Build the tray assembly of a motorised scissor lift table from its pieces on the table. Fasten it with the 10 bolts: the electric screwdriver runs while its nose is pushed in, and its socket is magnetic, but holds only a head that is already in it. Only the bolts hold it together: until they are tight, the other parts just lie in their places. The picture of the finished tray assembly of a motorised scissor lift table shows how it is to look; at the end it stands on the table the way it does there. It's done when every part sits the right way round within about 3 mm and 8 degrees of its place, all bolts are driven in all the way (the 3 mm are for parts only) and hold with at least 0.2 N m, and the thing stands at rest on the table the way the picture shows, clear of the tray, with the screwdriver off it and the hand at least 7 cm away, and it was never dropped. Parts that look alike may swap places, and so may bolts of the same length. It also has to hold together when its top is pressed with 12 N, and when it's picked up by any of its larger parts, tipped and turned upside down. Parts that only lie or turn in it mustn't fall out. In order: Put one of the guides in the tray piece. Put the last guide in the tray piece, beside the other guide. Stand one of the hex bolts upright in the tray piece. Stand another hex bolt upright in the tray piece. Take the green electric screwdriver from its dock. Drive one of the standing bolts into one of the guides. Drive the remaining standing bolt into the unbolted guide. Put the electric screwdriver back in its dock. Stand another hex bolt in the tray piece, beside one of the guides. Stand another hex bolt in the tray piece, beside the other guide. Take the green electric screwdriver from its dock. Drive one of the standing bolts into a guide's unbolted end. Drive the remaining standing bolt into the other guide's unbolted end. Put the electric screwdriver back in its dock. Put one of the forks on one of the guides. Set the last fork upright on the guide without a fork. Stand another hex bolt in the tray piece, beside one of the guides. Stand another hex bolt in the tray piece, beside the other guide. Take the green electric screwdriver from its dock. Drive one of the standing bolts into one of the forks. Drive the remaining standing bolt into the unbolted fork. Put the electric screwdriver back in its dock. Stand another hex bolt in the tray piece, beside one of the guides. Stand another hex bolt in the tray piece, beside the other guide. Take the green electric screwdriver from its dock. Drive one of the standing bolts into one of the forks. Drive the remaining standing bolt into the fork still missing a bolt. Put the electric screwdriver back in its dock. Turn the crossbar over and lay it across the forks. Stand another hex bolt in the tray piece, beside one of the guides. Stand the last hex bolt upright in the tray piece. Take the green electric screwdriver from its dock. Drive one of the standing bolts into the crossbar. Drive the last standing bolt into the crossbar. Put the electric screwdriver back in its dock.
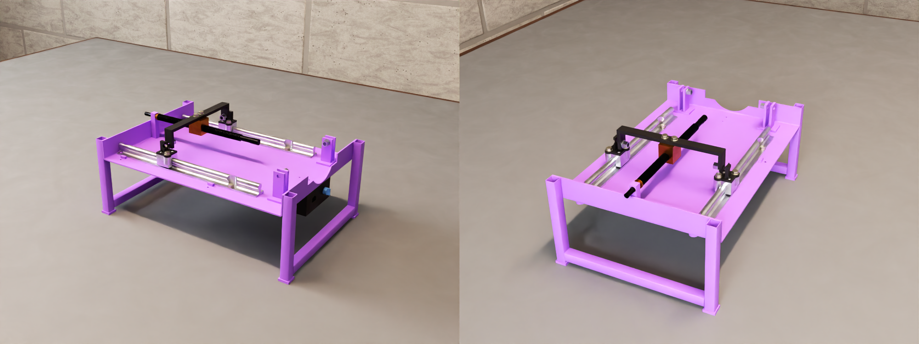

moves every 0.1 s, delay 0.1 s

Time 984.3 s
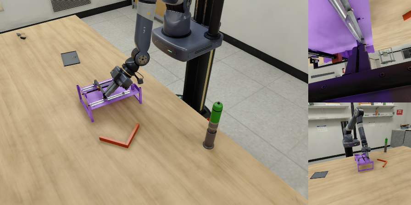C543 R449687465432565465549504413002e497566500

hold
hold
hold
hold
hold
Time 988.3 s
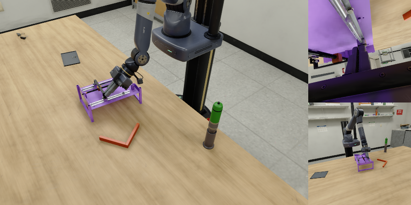C543 R449687465432565465549504413002e496566500

hold
R500499501499500500515
R500499501499500500508
hold
hold
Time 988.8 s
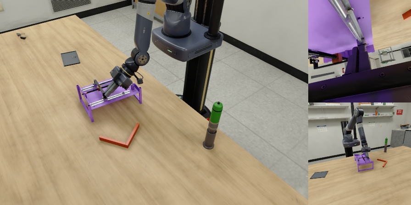C543 R449687465432565464549503413002e496566500

hold
hold
hold
hold
hold
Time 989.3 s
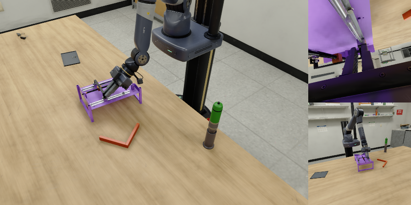C543 R449687465432565464549503413010e496566500

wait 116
R501499501
R502497502
R504493503
R507488505
R506487507499502499515
R501488511498505499500
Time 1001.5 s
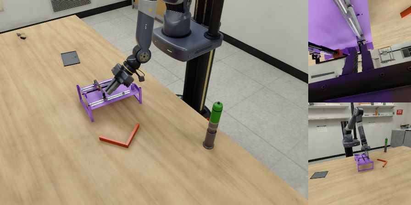C543 R451683467432565465548502412012e499562502

R496490515497508498500
R491491519495512498500
R488492522494514498500
R486492522494516497500
R484492523493517497500
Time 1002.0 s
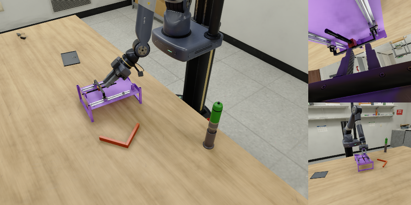C543 R446678476428565475527492404025e498557507

R484492524493517497500
R485493525493516497500
R485494525493517497500
R484496525493517497500
R484496525493517497500
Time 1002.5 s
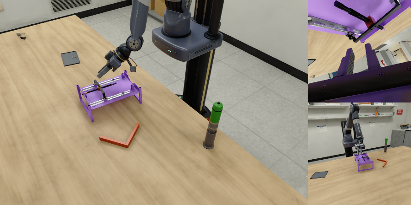C543 R438675490426567489495478403025e494554513

R485496526493517497500
R486497527493517497500
R487499527493517497500
R487500525493516498500
R486501524493517498500
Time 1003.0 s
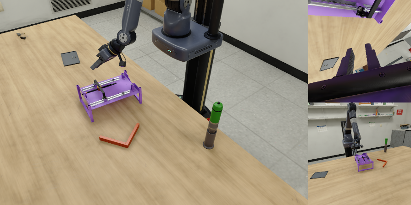C543 R430674503429570503463466413025e489552519

R487502524493517497500
R488503525493516497500
R488504525493517497500
R487504524493517497500
R487504523493516497500
